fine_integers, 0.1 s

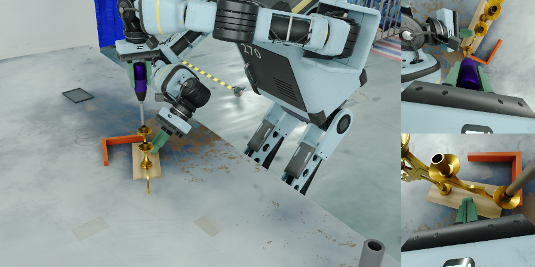R 513 9 781, 72 2 -69, 2 -100 0, 0. L 510 -59 971, 0 2 -100, 99 -17 0, 36. Base. Camera 1000 1012 1442, -48 -73 -48, -84 54 1
51349,917,78126,-28788,-322,-12222,0,50981,-5865,97066,-23904,-20164,-193,3647,0,0,0

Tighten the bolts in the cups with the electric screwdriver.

51287,789,77340,-28919,-376,-11998,500,51022,-5885,96972,-23911,-20152,-183,31,-20,1,1
